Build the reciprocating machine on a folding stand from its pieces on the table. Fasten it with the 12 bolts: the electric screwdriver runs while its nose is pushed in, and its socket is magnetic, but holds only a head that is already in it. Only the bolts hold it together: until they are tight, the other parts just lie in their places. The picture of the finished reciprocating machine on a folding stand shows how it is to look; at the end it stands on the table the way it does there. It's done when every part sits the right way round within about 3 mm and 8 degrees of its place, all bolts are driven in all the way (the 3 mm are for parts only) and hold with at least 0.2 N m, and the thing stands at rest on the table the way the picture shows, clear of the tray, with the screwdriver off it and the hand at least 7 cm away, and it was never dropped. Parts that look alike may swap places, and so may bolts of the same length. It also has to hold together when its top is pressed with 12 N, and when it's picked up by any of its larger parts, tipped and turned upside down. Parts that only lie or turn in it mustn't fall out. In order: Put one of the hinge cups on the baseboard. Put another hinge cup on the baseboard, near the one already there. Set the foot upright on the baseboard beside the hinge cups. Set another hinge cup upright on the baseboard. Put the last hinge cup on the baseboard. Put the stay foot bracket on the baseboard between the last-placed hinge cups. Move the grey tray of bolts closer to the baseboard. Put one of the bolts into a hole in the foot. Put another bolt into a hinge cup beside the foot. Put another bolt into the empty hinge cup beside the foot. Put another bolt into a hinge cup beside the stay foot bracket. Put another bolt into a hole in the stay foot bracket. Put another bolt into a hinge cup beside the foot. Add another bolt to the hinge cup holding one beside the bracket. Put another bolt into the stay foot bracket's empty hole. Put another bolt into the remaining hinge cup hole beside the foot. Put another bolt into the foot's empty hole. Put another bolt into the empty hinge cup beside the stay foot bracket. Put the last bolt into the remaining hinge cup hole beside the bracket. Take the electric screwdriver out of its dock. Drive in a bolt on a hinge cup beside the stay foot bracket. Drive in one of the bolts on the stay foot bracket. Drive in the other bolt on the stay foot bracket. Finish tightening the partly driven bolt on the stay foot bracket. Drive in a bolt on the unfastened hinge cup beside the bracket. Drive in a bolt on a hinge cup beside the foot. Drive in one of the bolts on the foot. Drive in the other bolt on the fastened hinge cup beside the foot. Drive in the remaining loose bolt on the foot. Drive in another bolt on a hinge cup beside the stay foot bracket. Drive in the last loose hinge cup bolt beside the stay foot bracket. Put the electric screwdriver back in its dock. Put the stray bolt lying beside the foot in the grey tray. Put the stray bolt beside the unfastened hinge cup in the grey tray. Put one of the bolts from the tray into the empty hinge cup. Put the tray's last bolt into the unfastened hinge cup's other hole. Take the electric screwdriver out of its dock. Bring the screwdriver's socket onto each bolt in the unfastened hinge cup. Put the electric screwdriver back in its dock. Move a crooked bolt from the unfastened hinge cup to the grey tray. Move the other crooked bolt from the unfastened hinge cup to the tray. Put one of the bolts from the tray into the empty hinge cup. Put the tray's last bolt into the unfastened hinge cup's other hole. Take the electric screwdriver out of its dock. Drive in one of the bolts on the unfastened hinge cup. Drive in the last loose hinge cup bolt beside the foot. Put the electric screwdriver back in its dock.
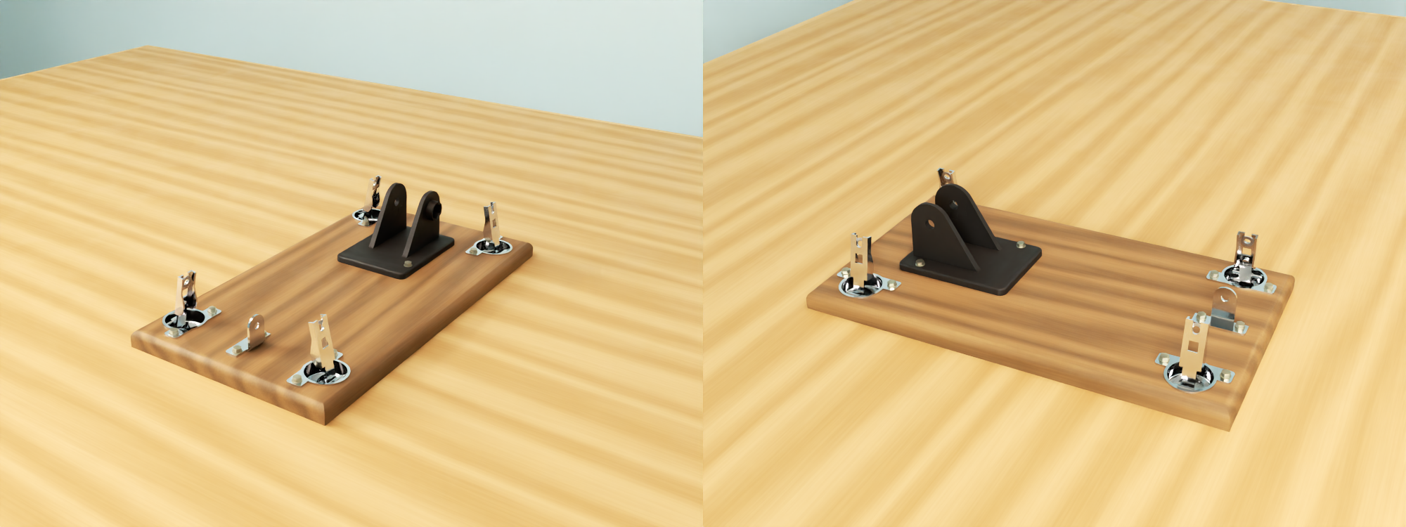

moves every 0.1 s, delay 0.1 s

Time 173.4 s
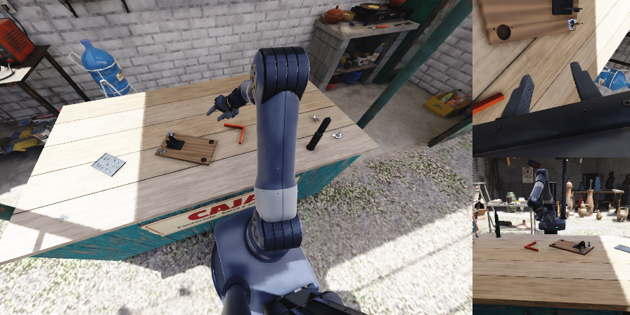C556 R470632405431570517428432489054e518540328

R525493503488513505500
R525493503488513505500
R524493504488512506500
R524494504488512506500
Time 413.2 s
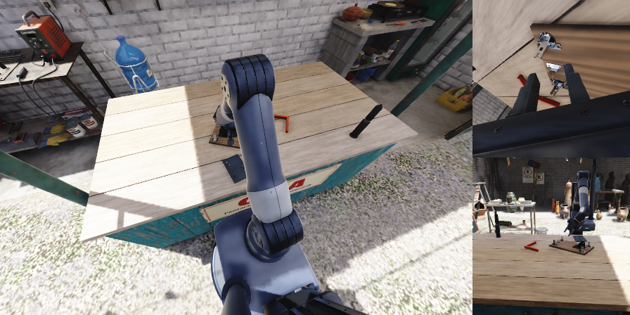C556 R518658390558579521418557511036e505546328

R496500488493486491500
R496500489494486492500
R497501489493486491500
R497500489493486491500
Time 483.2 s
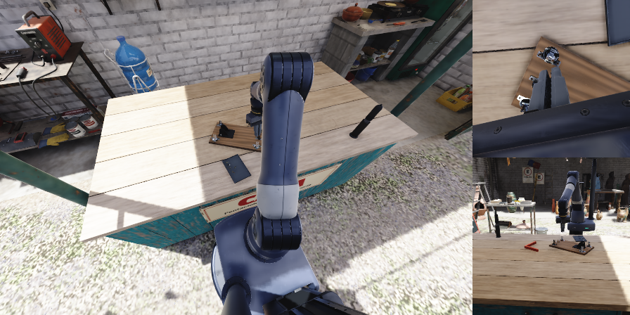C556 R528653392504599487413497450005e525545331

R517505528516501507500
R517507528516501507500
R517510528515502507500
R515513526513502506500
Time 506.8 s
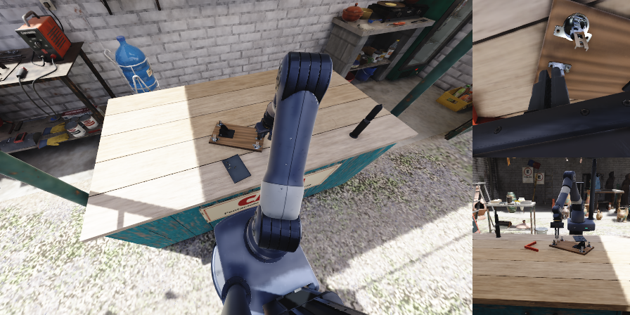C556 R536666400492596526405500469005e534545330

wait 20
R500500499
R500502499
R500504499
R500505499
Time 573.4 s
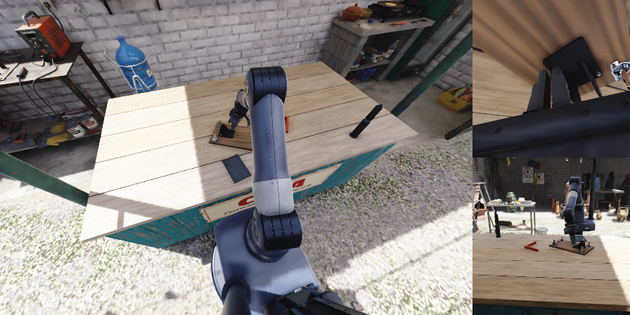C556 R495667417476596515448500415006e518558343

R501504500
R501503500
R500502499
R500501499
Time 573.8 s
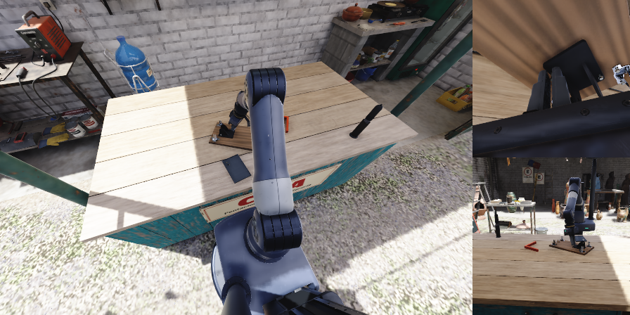C556 R495669417476596515448500415006e518559344

hold
R501500500
hold
R500500500
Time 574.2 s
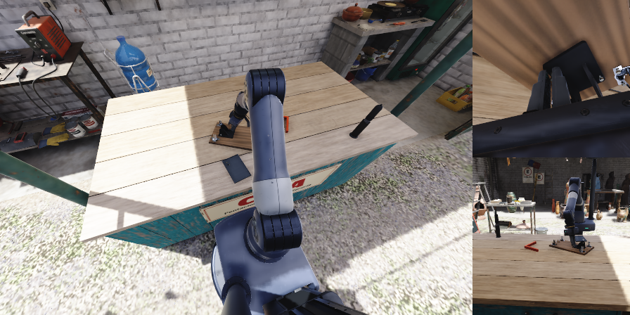C556 R495670417476596515448500415006e517559344

R500500499
R500501499
R500501499
R500501500
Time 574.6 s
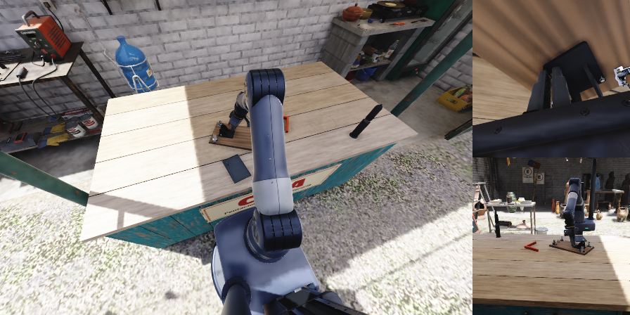C556 R495670418476596515448500415006e517560344

R501501499
R501501499
R501501499
R500501499
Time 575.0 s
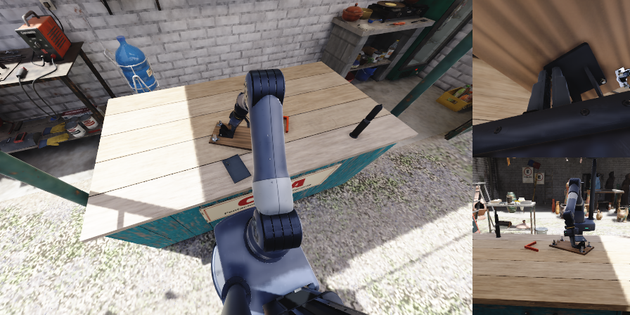C556 R495671418476596515448500415006e517560344

R500501499
R500501499
R500501499
hold
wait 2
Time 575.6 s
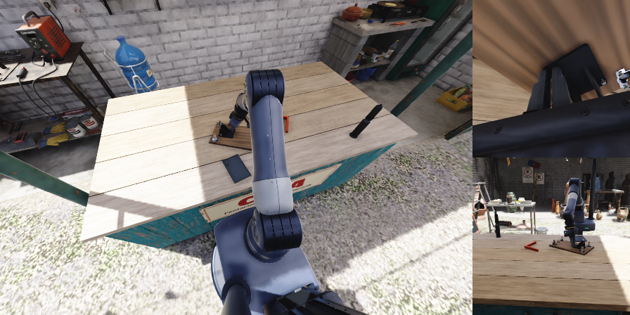C556 R495672418475596515448500415006e517560345

hold
hold
R501501499
hold
R501501500
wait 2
R500501500
R499501500
R499501499
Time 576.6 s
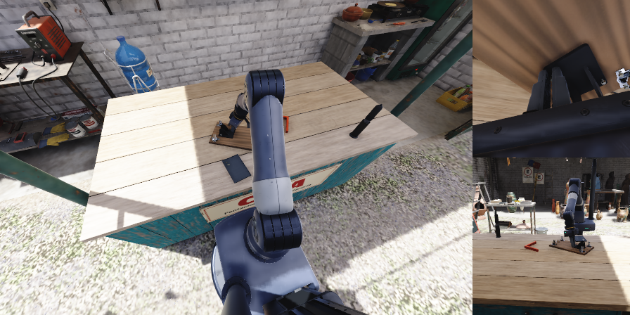C556 R495672418475596515448500415006e517560345

R500501498
hold
R501501498
hold
hold
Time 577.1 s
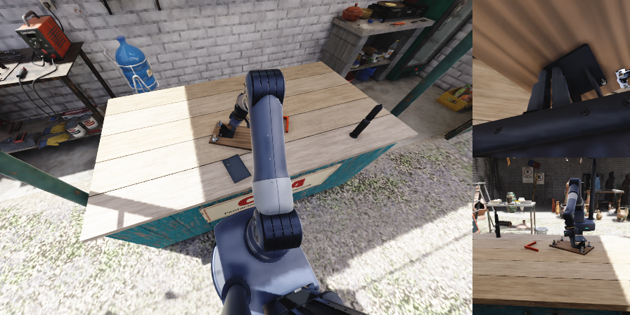C556 R495672418475596516447501415006e517560345

R501501498
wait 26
R500501499499500500514
R500501499499500500507
hold
hold
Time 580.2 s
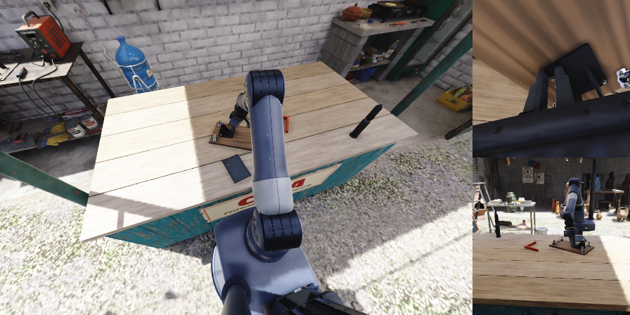C556 R495672418475596515447500415013e517560345

R500500498
R500499498
R500497499
R500494499
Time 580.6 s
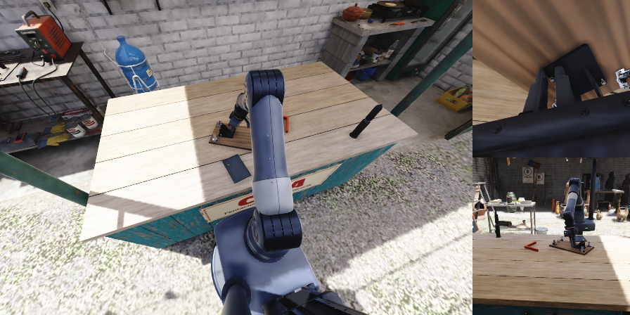C556 R495671417475596515447500415013e517560345

R501491499
R501489499
R501487499
R501484494499501500500
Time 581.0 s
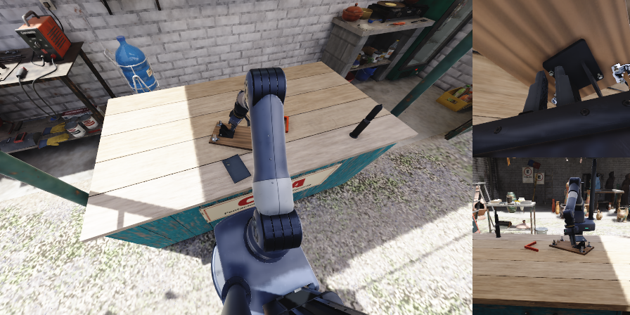C556 R495668417475596515447500415013e518559343

R502482488498503501500
R502486486495507502500
R502491484491510502500
R502495485489512503500
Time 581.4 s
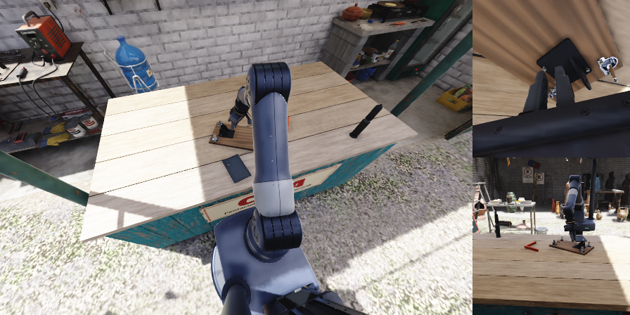C556 R496662413475596511441494419013e518554340

R502495485489514503523
R502496486489514503500
R502497485488513503500
R502498486488513504500
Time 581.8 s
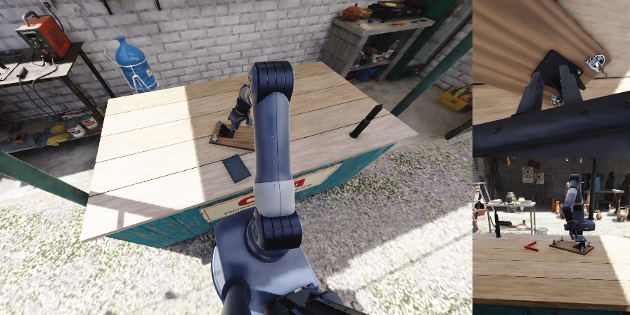C556 R496660406472596500427479435030e519553339

R501498487489514504500
R501498487489514503500
R501498486488513503500
R502499486488513503500
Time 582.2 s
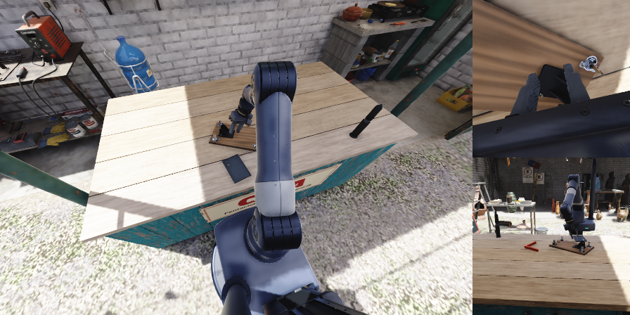C556 R496659401466593490417465457036e521553339

R502499487488514503500
R501499487488514504500
R501500487489514504500
R502500487489514503500
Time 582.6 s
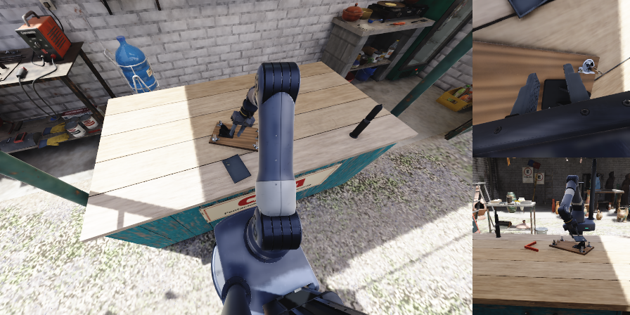C556 R497659396458589482413455482036e524554340

R502499487488514503500
R501500488488513504500
R501500487489513504500
R501500487489513503500
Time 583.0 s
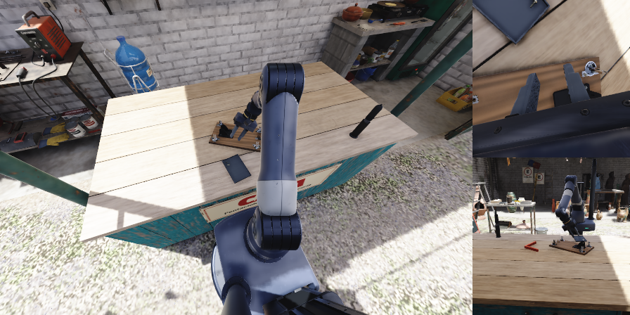C556 R497659391449583476414450509036e526554340

R501499487489514503500
R501500488489514503500
R501500488488513503500
R501501487488513503500
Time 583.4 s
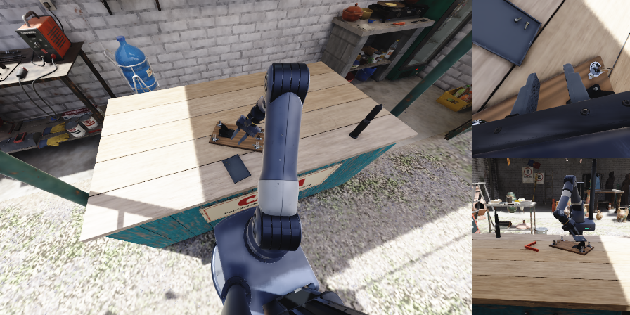C556 R497659385440576474421450535036e529554340

R501501488489514504500
R501501487489514504500
R501501487489513503500
R501500488489513503500
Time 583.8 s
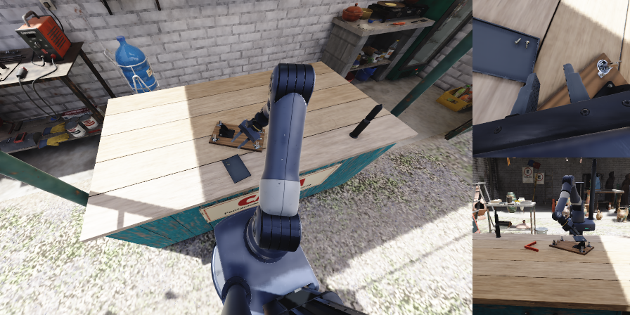C556 R498660380431568475433454559036e533555341

R501500488489514503500
R501501487488514503500
R500501487488514503500
R500502487488514503500
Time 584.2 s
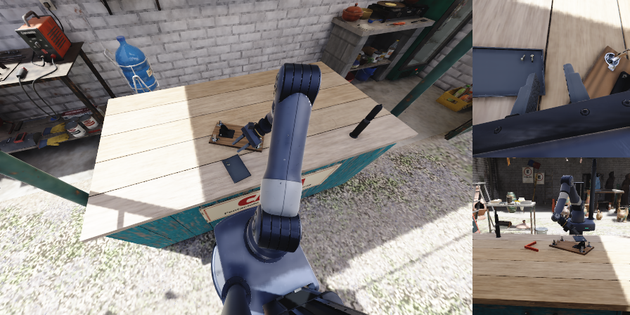C556 R498660375423561479449464578036e536555340

R501502487489514504500
R500502487489513504500
R500502487488513503500
R500503487489513503500
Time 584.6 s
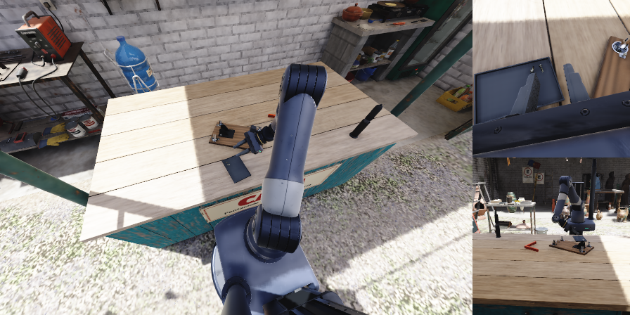C556 R498662370417553485469477592036e539555340

R499503487489514503500
R499503487489513503500
R499504487490512503500
R498505489492510502500
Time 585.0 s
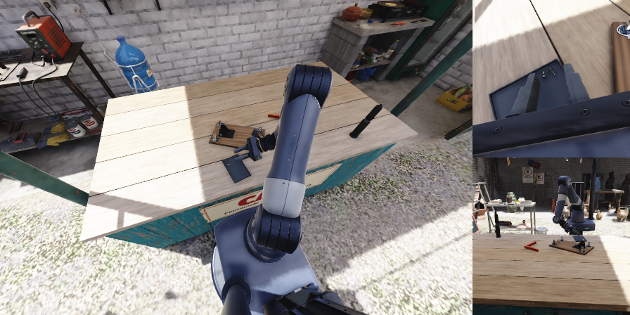C556 R498663365412547494489492599036e542556339

R497505490494507501500
R496506491496504501500
R495507493498502501500
hold
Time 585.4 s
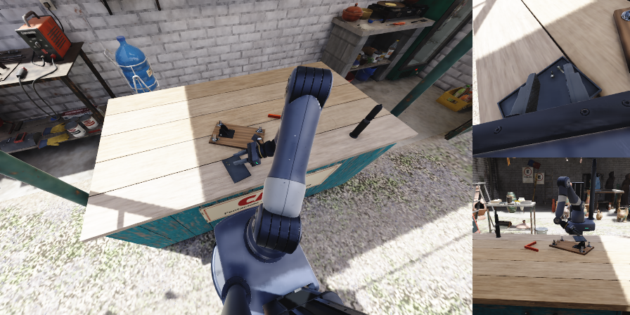C556 R496666361411545499499500600036e543557340

R499501499
hold
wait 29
R498500499500500500477
R494503499
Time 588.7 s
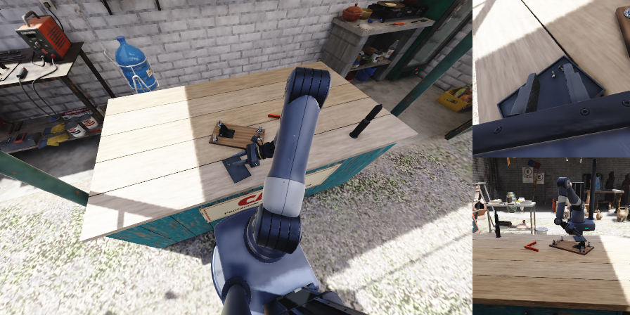C556 R496667360411545499499500600036e543558341

R490506498500499500500
R490508498500498500500
R492508499500498500500
R494507499
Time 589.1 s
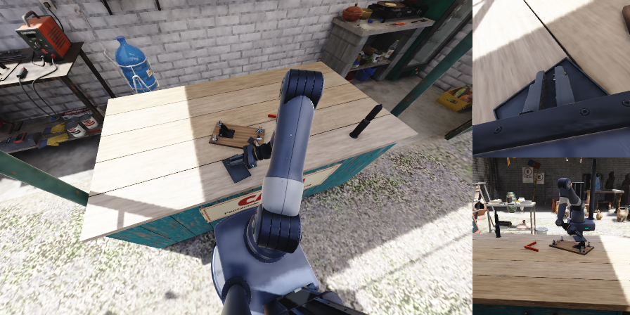C556 R492670360411545497497500600013e541560343

R495507498500499500500
R497506499
R499505500
R499504499
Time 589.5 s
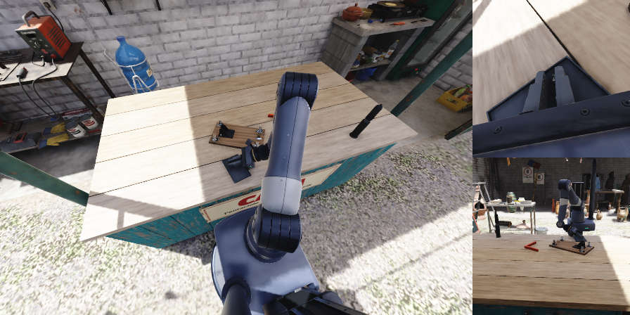C556 R490673360411545496496501600013e539563346

R500504499
R500503500
hold
hold
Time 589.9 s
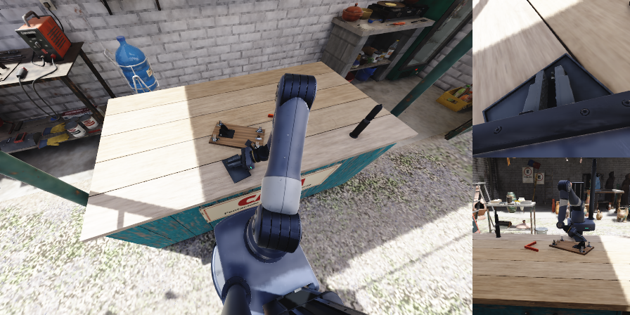C556 R490674360411545496496500600013e539564347

R500501499500499499487
hold
hold
hold
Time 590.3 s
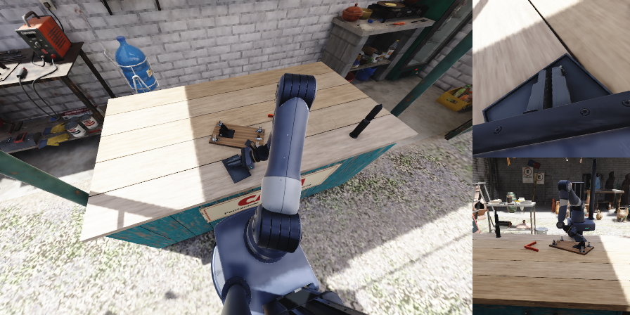C556 R490674360411545496495500600006e539564347

R500501499500500500500
hold
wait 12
R501497500
R502490501
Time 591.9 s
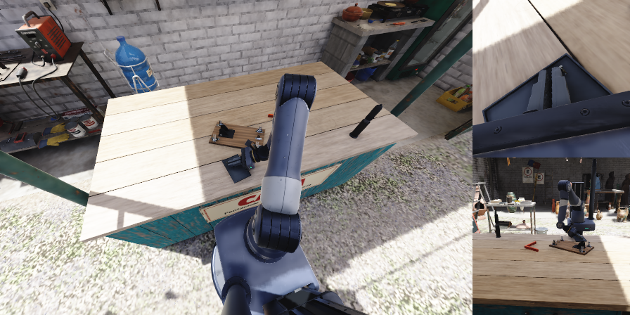C556 R490674360411545496495500600006e539564347

R505483505500500497500
R510481509500501493500
R513481512501501489500
R514485513501500486500
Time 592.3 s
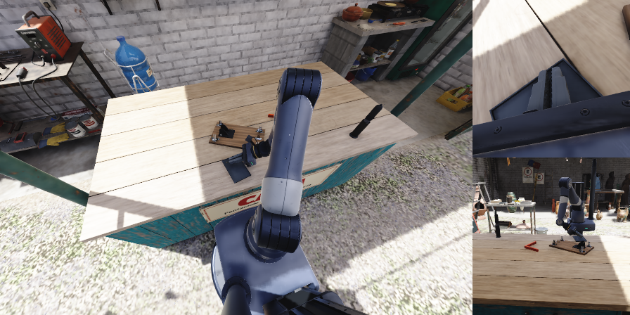C556 R492668362413550496496501600006e539557342

R514488514500500483500
R514490514500501482500
R513492513501501482500
R513493512501501482500
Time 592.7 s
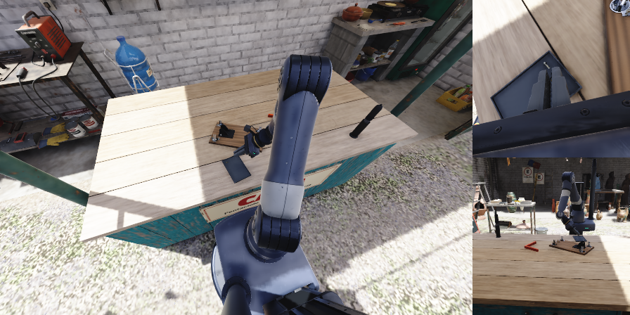C556 R498663368428569497497501600006e535546332

R513494513500501481500
R514495513500501481500
R513496512501501482500
R513497512501501482500
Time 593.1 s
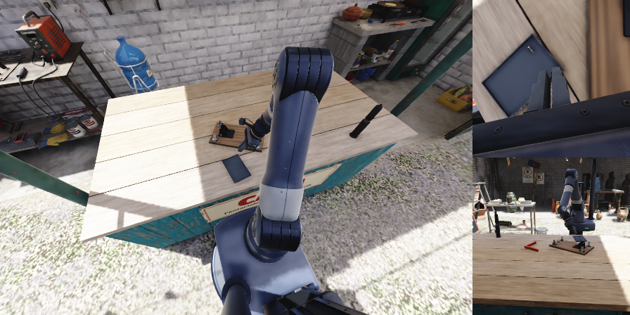C556 R504660374450586497499502600006e530541325

R513498512500500482500
R513498512500500482500
R513498512501501481500
R513499512501501481500
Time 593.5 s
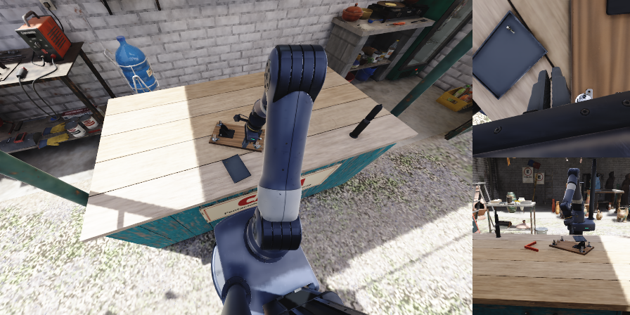C556 R510659379475597498500502600006e525539323

R513501512500501482500
R513502512500501482500
R514502512501501482500
R513504511501501484500
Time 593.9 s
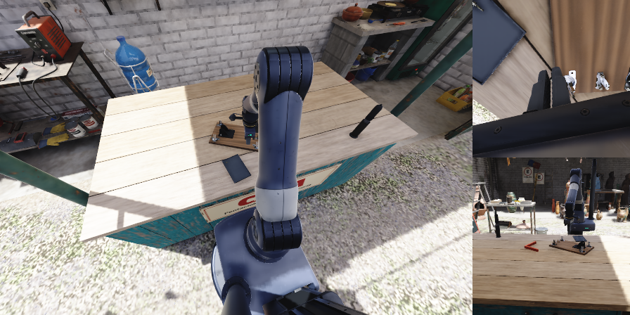C556 R516660385503600498502501600006e520541326

R512506511501500485500
R511508510500500487500
R509510508500500491500
R506511504
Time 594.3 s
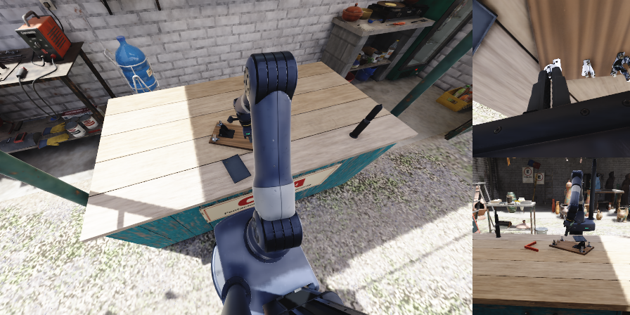C556 R521662390525597499503500600006e516546331

R503509501
R502504500
hold
hold
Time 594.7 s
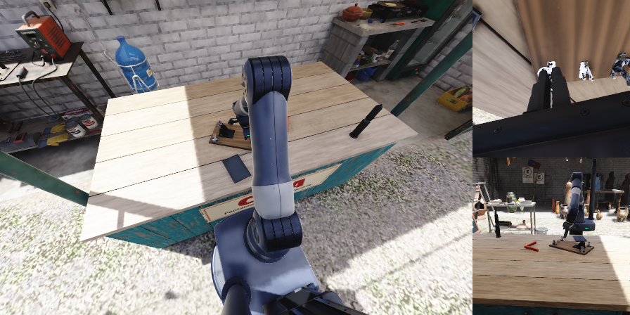C556 R523666391528596499503500600006e516548334

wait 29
R500500499
R500502499
R500504499
R501505499
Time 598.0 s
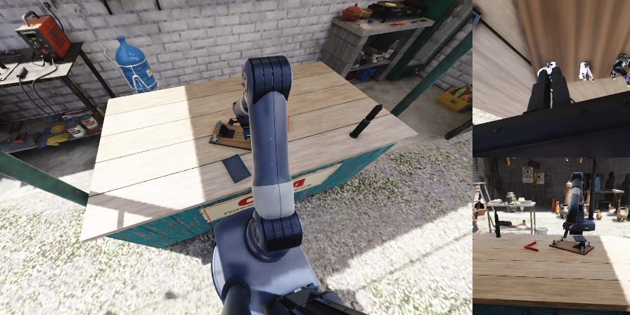C556 R523667391528596499503500600006e516548334

R501505499
R500504499
R500504500
R500503500
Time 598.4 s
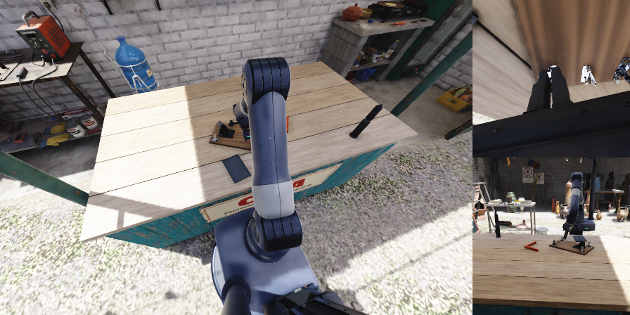C556 R523669391528596499503500600006e515550335

R501503500
R501502499
R500501499
R500501500
